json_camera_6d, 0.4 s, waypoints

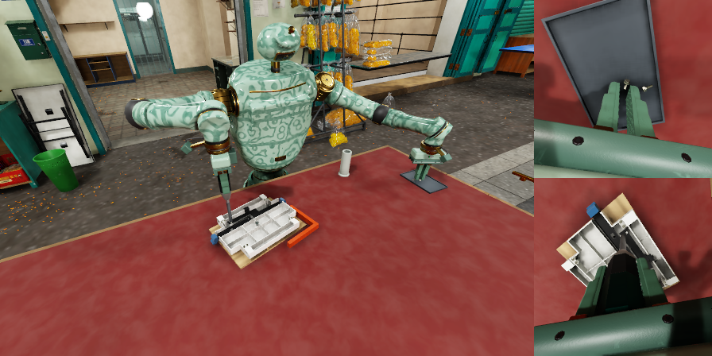R -126 23 726, 5 83 55, -25 -53 81, 33. L 637 -6 1007, 4 83 55, -99 -3 12, 10. Base. Camera 598, -5 -83 -55
{"right": {"position": [-0.126, 0.023, 0.726], "rotation": [-0.967, 0.180, -0.178, -0.248, -0.527, 0.813], "gripper": 0.033}, "left": {"position": [0.637, -0.006, 1.007], "rotation": [-0.111, 0.553, -0.826, -0.993, -0.027, 0.115], "gripper": 0.010}, "base": [0.000, 0.000, 0.000]}

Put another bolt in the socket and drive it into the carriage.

{"right": {"position": [-0.127, 0.024, 0.727], "rotation": [-0.967, 0.186, -0.174, -0.248, -0.530, 0.811], "gripper": 0.000}, "left": {"position": [0.638, -0.004, 1.008], "rotation": [-0.103, 0.557, -0.824, -0.994, -0.021, 0.110], "gripper": 0.010}, "base": [0.000, 0.000, 0.000]}
